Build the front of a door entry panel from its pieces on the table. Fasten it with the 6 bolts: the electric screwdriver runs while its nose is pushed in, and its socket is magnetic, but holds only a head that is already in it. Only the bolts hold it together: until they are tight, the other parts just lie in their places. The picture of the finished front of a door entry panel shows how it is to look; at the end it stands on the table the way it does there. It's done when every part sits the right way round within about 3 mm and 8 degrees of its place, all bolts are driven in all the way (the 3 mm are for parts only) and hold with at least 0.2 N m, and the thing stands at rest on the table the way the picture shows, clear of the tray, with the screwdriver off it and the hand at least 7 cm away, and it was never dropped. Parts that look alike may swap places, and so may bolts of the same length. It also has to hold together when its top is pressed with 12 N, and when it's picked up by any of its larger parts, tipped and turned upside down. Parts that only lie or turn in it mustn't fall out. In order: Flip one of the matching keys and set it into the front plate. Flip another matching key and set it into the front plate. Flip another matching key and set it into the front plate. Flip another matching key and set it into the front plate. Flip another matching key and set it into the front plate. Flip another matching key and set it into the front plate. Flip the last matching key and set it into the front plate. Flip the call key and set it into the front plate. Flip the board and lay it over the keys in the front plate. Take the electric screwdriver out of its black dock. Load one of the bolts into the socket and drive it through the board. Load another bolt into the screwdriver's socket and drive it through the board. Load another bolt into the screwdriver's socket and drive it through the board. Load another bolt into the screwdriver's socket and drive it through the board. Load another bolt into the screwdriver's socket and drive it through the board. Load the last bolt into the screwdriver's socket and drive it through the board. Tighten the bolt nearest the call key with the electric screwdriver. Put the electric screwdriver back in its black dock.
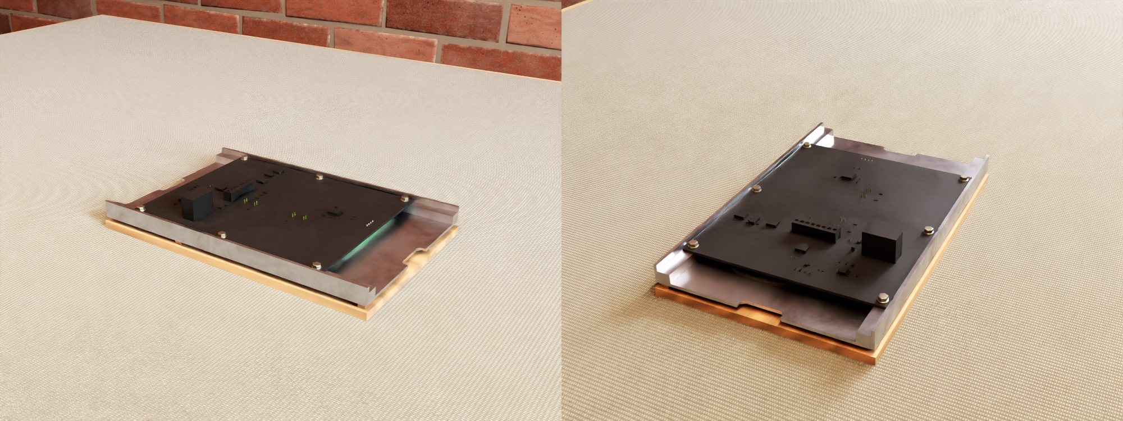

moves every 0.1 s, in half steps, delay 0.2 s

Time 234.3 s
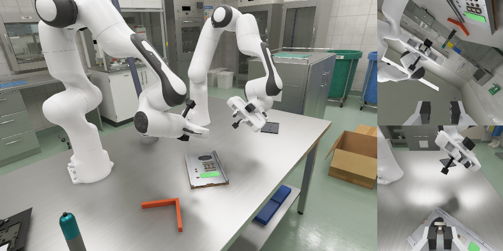C524 R507598461563539567571505430009e409483453 L548597480431500428559557443025e555494573

R547514468555510509500e579544464 L436514433
R543512486550508508500 L444510441
R537510501542504506500 L456508454
R529504509530502505500 L471504468
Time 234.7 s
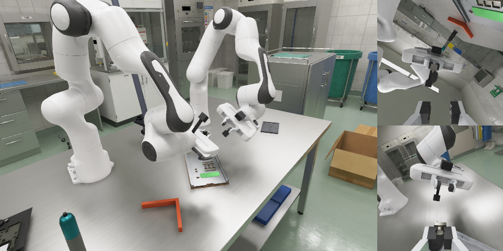C524 R517600452568514572563539433009e425490444 L534600466431499428559557443025e557498565

R516504510519502505500 L482502479
R507502506510502502500 L492500490
R501502502
hold
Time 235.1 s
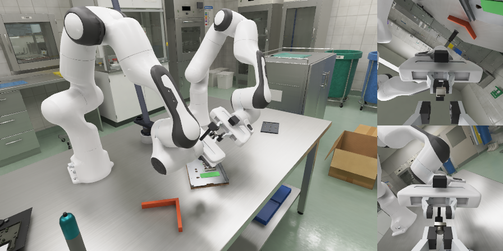C524 R523601453569500573560556443009e433496441 L527601458431499428559557443025e558501560

hold
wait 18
R500500500508500508500
R500500500520500521500
R500500500533500535500
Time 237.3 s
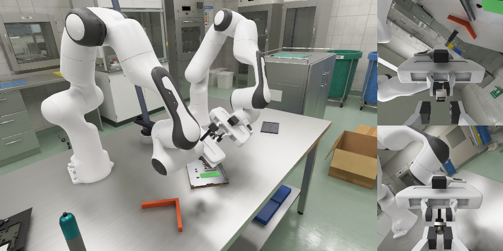C524 R523601453569499572560557444009e434496440 L526601458431500427559557443025e557501560

R500500500544500548500
R500500502549500553500
R500500502551498554500
R500500500551500554500
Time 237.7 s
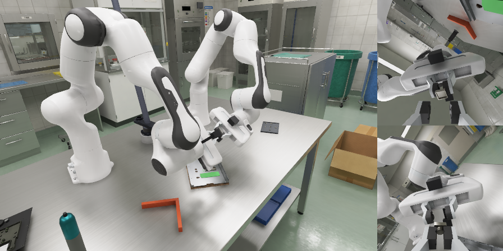C524 R523601453569499572542582461009e434496440 L526601458431500427559557443025e557501560

R500502498551500554500
R500500502551500554500
R500500500550500555500
R500500500550500555500
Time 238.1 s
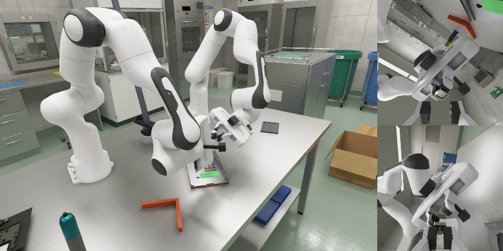C524 R523601453569499572504600498009e433496439 L526601458431500427559557443025e557501560

R500500500551500554500
R500500500551500554500e501500502
R500500498550500555500
R500498500550498555500
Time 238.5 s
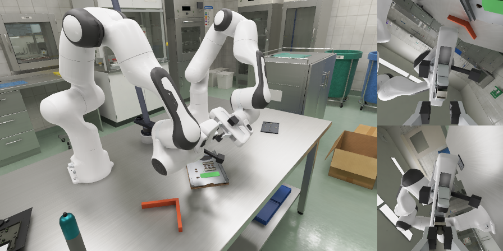C524 R523601454569499572464586536009e433496438 L526601458431500427559557443025e557501560

R500498500551500554500
R500500500551500554500
R500500498553500554500
R500500498553500554500
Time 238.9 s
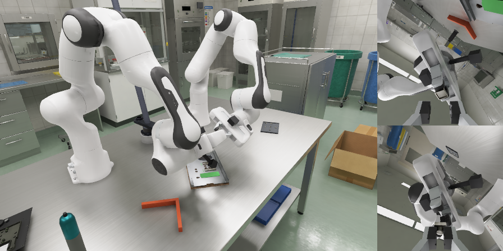C524 R523600454569499572436545562009e433496438 L526601458431500427559557443025e557501560

R502500500550500555500 L500500498
R500500502550500555500 L496500491
R500500500549500553500 L490500483498500501500
R500500500538500540500 L486500482
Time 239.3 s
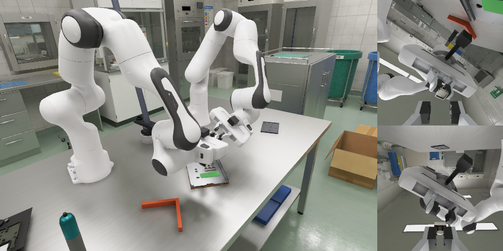C524 R523600453569499572428488569009e433496437 L526601458431500427559557443025e557501560

R500500500524500527500 L489502487
R498500500511500513500 L492500492
L496500493500498500475
R500500500502500500500 L497500495
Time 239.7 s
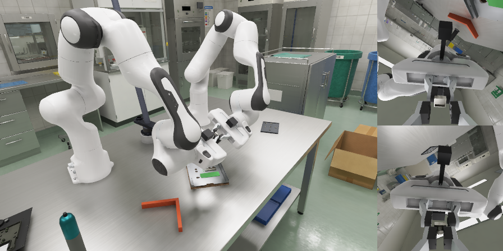C524 R523600453569499572438448559009e432496436 L524601454431498427559557443025e558503558

L498500500500500500500
hold
R500500500500500500514
R500500500500500500510
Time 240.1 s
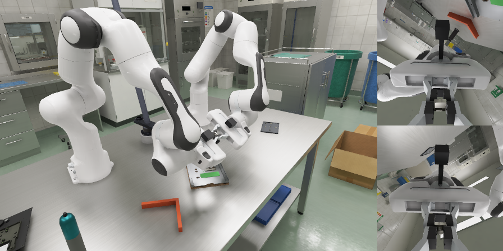C524 R523600453569499572439446558009e432496436 L523601454432498427559557443015e558503557

hold
hold
R499500498 L502500500
R482500481 L508506510501500496500
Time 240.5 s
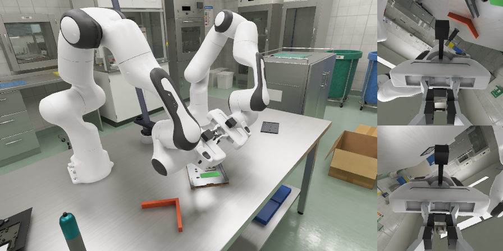C524 R523600453569499572439446558019e432496436 L523601454432498427559557443015e558503557

R462500460498500500495 L513512522502500490500
R443502439485500494500 L503522515505502472500
R430506432468498486500 L484532500507504452500
R423508426453496480500 L469536490508508440500
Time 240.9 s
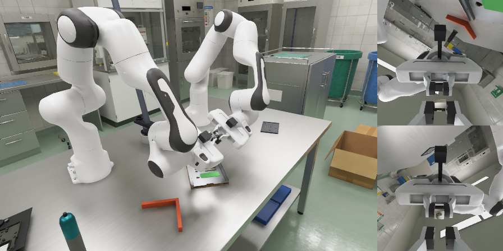C524 R520600450569499572439446558014e430496435 L524602455432500427561556443015e557502558

R421512427446494479500 L470536489511508439500
R421514429444490476500 L470534489512512441500
R419516429444488476500 L469532490512516441500
R417518428444484478500 L469532490512518441500e462498472
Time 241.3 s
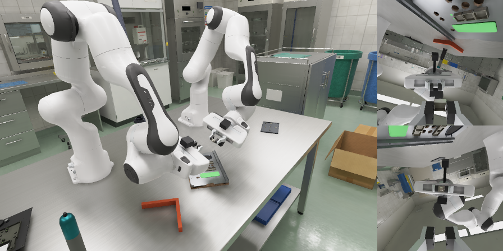C524 R503602434569513571433475570014e422491434 L520609455435531431576531442015e547497555

R416520430443482480500 L470532489514520442500
R418520431445480480500 L470534489518524445500
R418518431446478479500 L470534489517526447500
R418518431447476481500 L472534489519528449500
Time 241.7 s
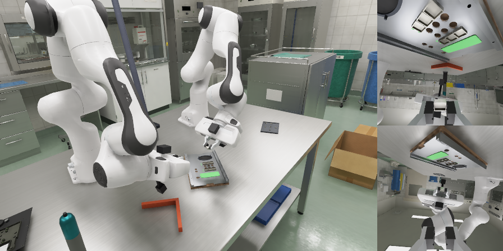C524 R485606419566531568425516565014e413488434 L514617453446562443574504433015e539496549

R420518433448474483500 L474534488518530451500
R422518432450472484500 L476534490518530453500
R422516430450470484500 L477532492519532455500
R421516429450468484500 L477532492521534456500
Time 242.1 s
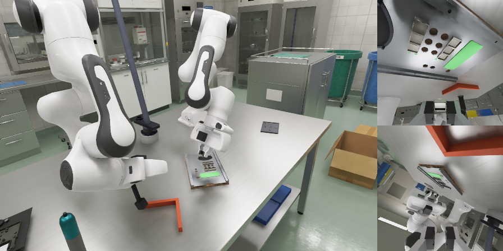C524 R467610405561548563422549538014e407486433 L508624451462585464556491418015e528498541

R419516427452466486500 L478534497523534458500
R419518427451464488500 L484534498523532464500
R419516427453460489500 L494530501521526472500
R419516427455458489500 L500522500515520479500
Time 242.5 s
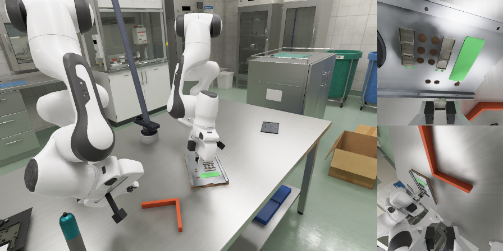C524 R450614390554563556424566499014e403486431 L504632450484598486531491405015e510500535

R417516426455458491500 L500514500509512488500
R417516426456456493500 L500508500506506493500
R415516428458454494500e502508482
R417514428460452496500
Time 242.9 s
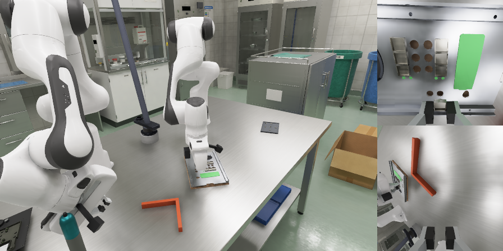C524 R435617376546575548435565460014e401487428 L503636450498600498516499401015e503504532

R418512424462452497500
R418514424463450499500
R415516426463450501500
R417516428465448502500
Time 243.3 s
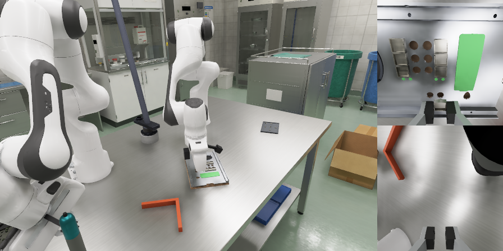C524 R414620359534587535463547420014e401489424 L503637450500600500514500401015e502504531

R414516430468448505500
R415516428469446507500
R417516426471446509500
R421520427473446510500
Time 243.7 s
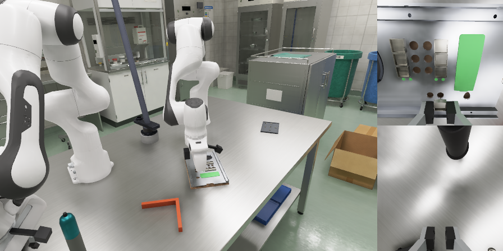C524 R396623343522595523498524403014e400492417 L503637450500600500514500401015e502504531

R421524429475446510500e498532456
R430534440479450511500
R447544456481458512500
R469542474486470509500
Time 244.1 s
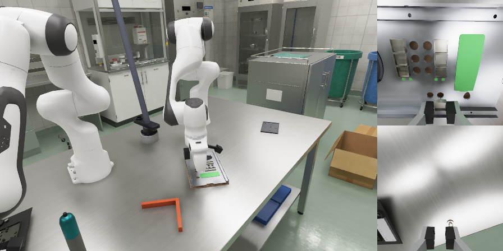C524 R378627328509599510537506407014e399498408 L503637450500600500514500401015e502504531

R487532486490480508500
R498518493495490505500
hold
hold
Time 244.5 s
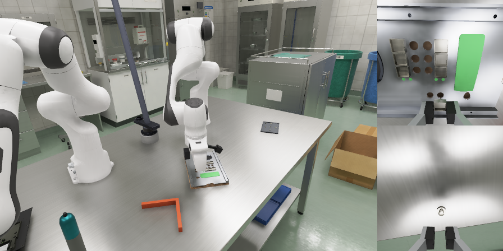C524 R371635321501600501558500419014e398504401 L503637450500600500514500401015e502505531

hold
hold
R500500500
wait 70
R500506500 L498502500
R500524500500504500500 L496510499499502504500
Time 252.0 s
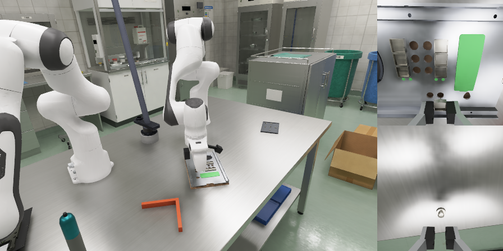C524 R370636321500600500559500419014e398505400 L503637450500600500514500401015e502505531

R500538500500508500500 L494518499501504506500
R501536502 L496516499
R502522499 L496510499
R502510499 L500506500
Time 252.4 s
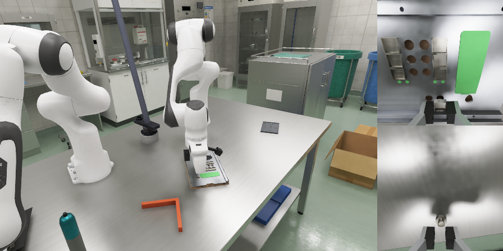C524 R370642321500600500556500417014e398507398 L502639449497600501512501401015e503506530

R500506498 L500506500
L499504498
R500504500500500500486 L500502498
hold
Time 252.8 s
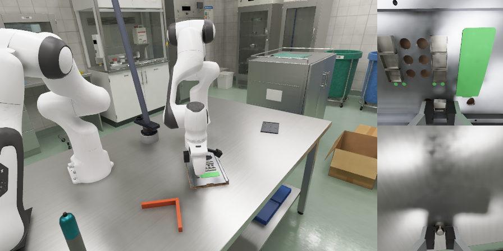C524 R371644321500600500556500417014e398509396 L502641449497600500513501401015e503507529

L502502500
hold
L501502502
L499502504
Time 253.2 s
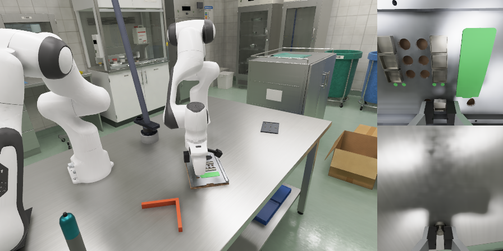C524 R371644321500600500556500417009e398509396 L502641449497600500512501401015e503507529

hold
L498502501
hold
L498502500500500500500
L500502500e492502500
L500502500
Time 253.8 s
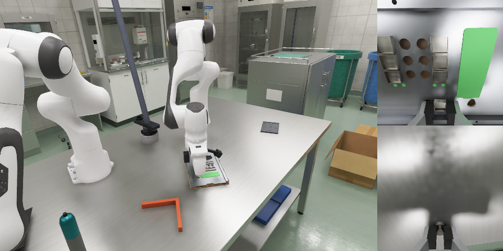C524 R371644321500600500556500417009e398509396 L502641449497600500513500401015e503507529

hold
hold
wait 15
R500486502
R501462502 L500500500
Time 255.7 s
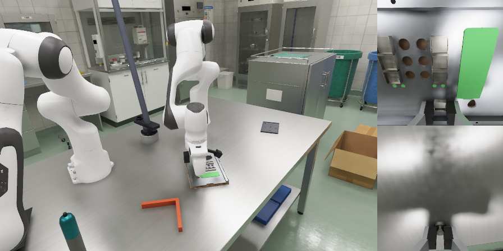C524 R371644321500600500556500417009e398509396 L502641449497600500513500401015e502507529

R514438510502508499500
R534430529507518496500 L500498500500500500515
R554444548513532491500 L500498500500500500510
R571466563517544488500e517462549
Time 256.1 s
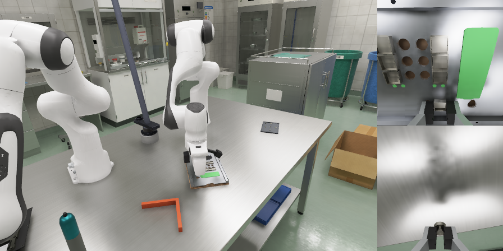C524 R372637322501600500554500416009e399505401 L502641449497600500513500401015e502507529

R581482571523550489500
R583484572525552490500
R579484571527552490500 L499484498
R583484572529552493500 L499460498
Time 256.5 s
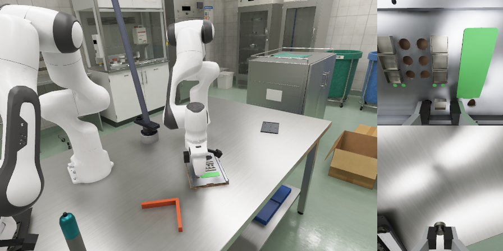C524 R388628336511599512522509403009e402496412 L502641449497600500513500401025e502507529

R583482572530552495500 L506442501495494505500
R583482572530550495500 L517440508486482515500
R581484571532550495500 L524448510479472526500
R583486572533548498500 L526458511475464535500
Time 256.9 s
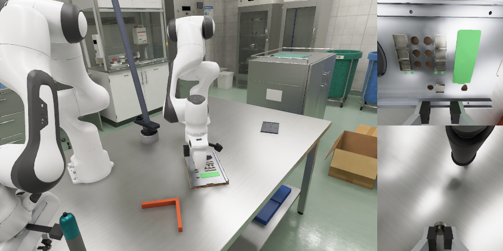C524 R406624351523594524484528406009e402491420 L503632450495600497516498401025e503503533

R582486569535546500500 L528466513474462539500
R580484569534544502500 L530470513476464541500
R578484568536544503500 L530472513479466544500e557488526
R579484571538542503500 L532472514480466547500
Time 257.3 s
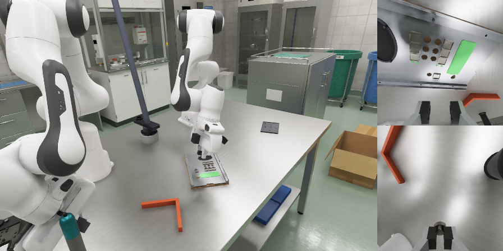C524 R423621366534587536453549427009e402487426 L508623452474593474543487410025e515496541

R581486573540542506500 L530468513481466551500
R583484572541542508500 L532468514485468554500
R583484572543540508500 L532466512484472556500
R579482573545538509500 L532468514486474558500
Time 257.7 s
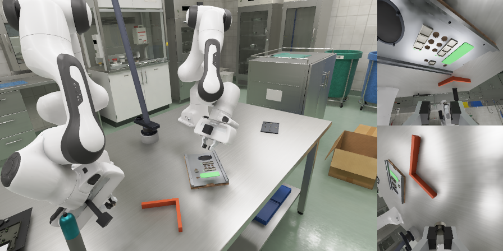C524 R440617381545576547432563462009e402486431 L515617455454575452567494426025e525493548

R579482575545536511500 L532466512487478561500
R579484573546534513500 L534468514489482563500
R581484573548534514500 L536466515489484563500
R581486571548532514500 L534466514489486563500
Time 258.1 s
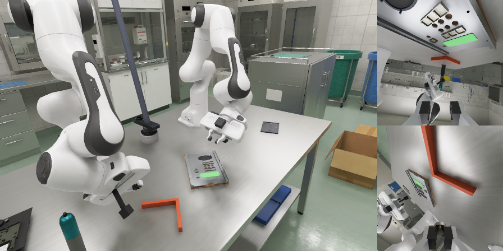C524 R458614397553563556422562504009e404485434 L521610458438546436577519439025e532491554

R582484569548528516500 L525466506490490559500
R580480569551526519500 L511474497492494551500
R580478569551526519500 L498482489492498539500
R579482571551524519500 L495490488495500528500
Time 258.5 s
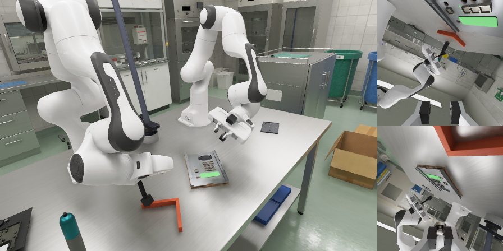C524 R475610411560548564420544542009e408486435 L527603460432514428568548444025e541493556

R580484569553522519500 L496496491496500516500
R580486567553518519500
R580486569553516519500 L500500500500500502500
R579484573555514520500e546518507
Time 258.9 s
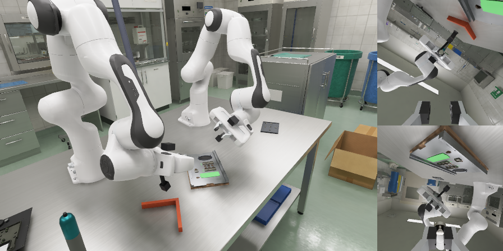C524 R490606424565534568425515564009e414487436 L526601458431500428560557443025e547497553

R579484573554512521500
R579486573553510521500
R572486567551508521500
R561490560543504517500
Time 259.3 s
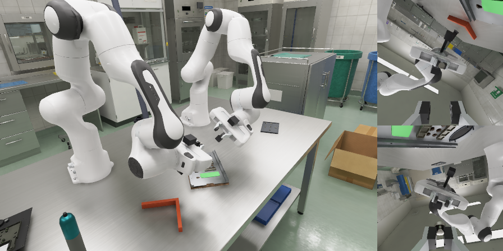C524 R509602441568514572433472569009e424491437 L526601458431500428559557443025e547497553

R547492544534504512500
R530496530522502510500
R517498516513502505500
hold
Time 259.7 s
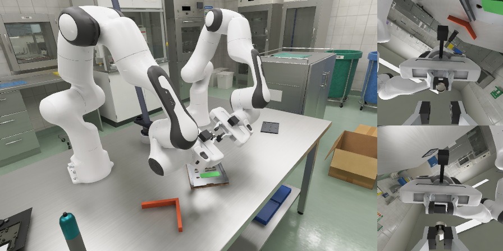C524 R521600452569501572440445558009e431495438 L526601458431500428559557443025e547497553

hold
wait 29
L499500498
L493498488502502500500
L488496481504504499500
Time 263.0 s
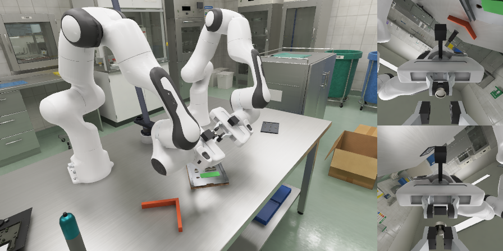C524 R523600453569499572441443557009e432496437 L526601458431500428559557443025e547497553

L488498481
L491500487
L492500492
L496498493500500500475
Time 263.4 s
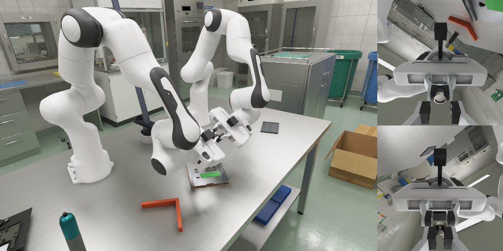C524 R523600453569499572441443557009e432496437 L524600455430501429558558443025e546498552

hold
hold
L500500500
R502500500500500500514
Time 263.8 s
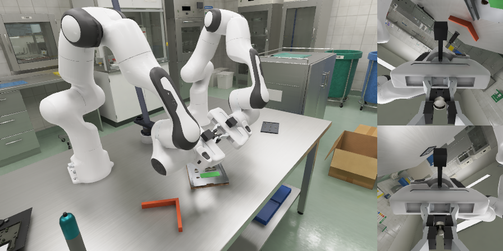C524 R523600453570499572441443557009e432496437 L523600453430501429558558443016e546498551

R502500500500500500510
hold
hold
R495500497 L501502502
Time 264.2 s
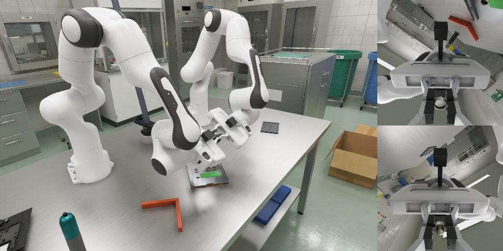C524 R523600453569499572441443557023e432496437 L523600453430501429558558443016e546498551

R478502480 L510506511501500494500
R460502459498500500522 L515514516501500486500
R440502442493500502500 L500522502504502468500
R425500434486500505500 L479532487506504450500
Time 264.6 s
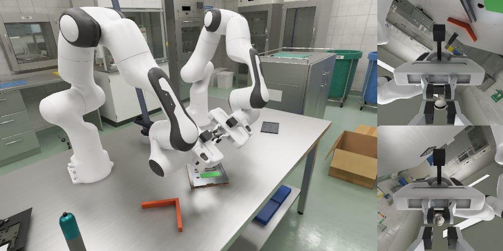C524 R520600450570499572441443557019e432496437 L524601455430504429560557444016e546498552

R416500432482500506500 L467532475508508442500
R415502436478498507500 L469534476510510441500
R415504436477498509500 L469534476510514441500
R415504434477498509500 L471534476510516441500
